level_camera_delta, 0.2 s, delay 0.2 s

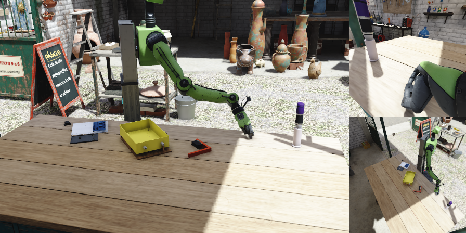R 401 816 1778, 47 88 -6, -7 -2 -100, 7, tips 17 31 106, 18 61 108, 6 45 63, -10 43 56. Base. Camera 1590, -1 37 93, 100 3 0

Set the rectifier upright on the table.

R500512500500498500493t500507496i502489494m500500500r500500500 B500500500
